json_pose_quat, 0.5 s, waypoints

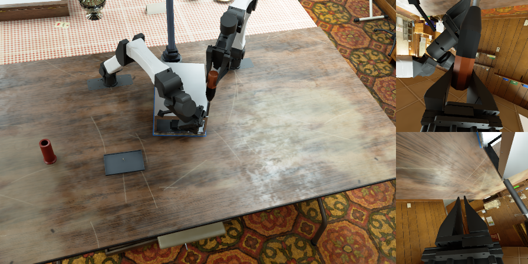R 524 -46 901, 24 63 -74, -83 53 19, 10. L 448 24 1074, 77 -55 -33, 58 81 0, 34. Camera 1401 -410 2071, -58 25 -78, 29 95 9
{"right": {"position": [0.524, -0.046, 0.901], "rotation": [0.266, -0.419, 0.832, 0.246], "gripper": 0.010}, "left": {"position": [0.448, 0.024, 1.074], "rotation": [0.553, 0.251, 0.775, -0.176], "gripper": 0.034}}

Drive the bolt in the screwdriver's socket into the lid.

{"left": {"position": [0.450, 0.023, 1.072], "rotation": [0.550, 0.251, 0.777, -0.175], "gripper": 0.023}}
